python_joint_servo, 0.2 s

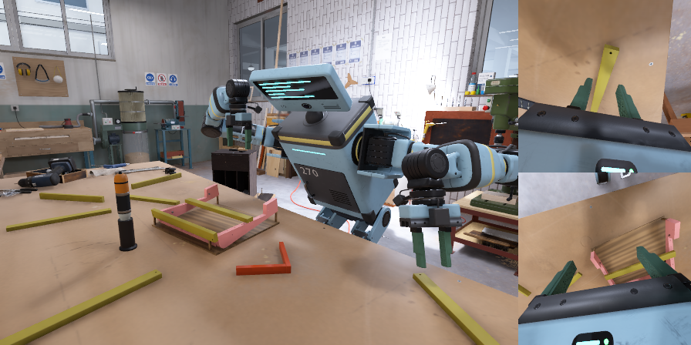R joints 137 38 -62 117 -64 116 -93, 398 -167 1011, 0 0 -100, 0 100 0, 110. L joints 133 100 -93 123 -108 90 -105, 392 554 828, 20 28 -94, -81 59 1, 44. Torso joints 267. Base. Camera 1041 773 1153, -61 -77 -22, -78 62 0
right.servo_j([2.400, 0.664, -1.089, 2.034, -1.114, 2.020, -1.625])
right.gripper.move(0.110)
left.servo_j([2.324, 1.752, -1.615, 2.141, -1.881, 1.574, -1.828])
left.gripper.move(0.044)
torso.move(0.267)
base.move(0.000, 0.000, 0.000)

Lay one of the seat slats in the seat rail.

right.servo_j([2.400, 0.663, -1.089, 2.033, -1.114, 2.020, -1.626])
left.servo_j([2.315, 1.740, -1.616, 2.097, -1.883, 1.555, -1.854])
